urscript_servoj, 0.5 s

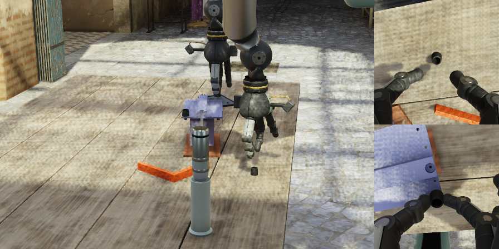R joints 92 19 -118 104 -63 -5 -96, 453 -75 146, -1 0 -100, -1 -100 0, 12, tips 0 -16 145, 23 77 145, 0 14 146, -23 84 143. L joints 77 44 -122 123 -59 -30 60, 317 208 69, -1 1 -100, 24 97 1, 34, tips 0 26 145, 23 -103 129, 0 -25 147, -23 -103 129. Torso joints 838. Camera 193 1647 568, 19 -94 -29, -98 -20 -1
servoj([1.6016, 0.3332, -2.0599, 1.8162, -1.0949, -0.0790, -1.6792]) # right
rq_move(230) # right
set_thumb([0.000, -0.016, 0.145]) # right
set_index([0.023, 0.077, 0.145]) # right
set_middle([0.000, 0.014, 0.146]) # right
set_ring([-0.023, 0.084, 0.143]) # right
servoj([1.3390, 0.7662, -2.1331, 2.1476, -1.0248, -0.5187, 1.0419]) # left
rq_move(187) # left
set_thumb([0.000, 0.026, 0.145]) # left
set_index([0.023, -0.103, 0.129]) # left
set_middle([0.000, -0.025, 0.147]) # left
set_ring([-0.023, -0.103, 0.129]) # left
set_torso([0.838])

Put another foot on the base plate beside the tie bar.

servoj([1.5885, 0.3371, -2.0662, 1.8154, -1.0800, -0.0972, -1.6858]) # right
rq_move(255) # right
set_thumb([0.000, -0.008, 0.141]) # right
set_middle([0.000, 0.002, 0.140]) # right
set_ring([-0.023, 0.089, 0.140]) # right
servoj([1.3033, 0.7571, -2.1613, 2.1004, -0.9596, -0.5361, 0.9715]) # left
set_ring([-0.023, -0.102, 0.130]) # left
set_torso([0.840])
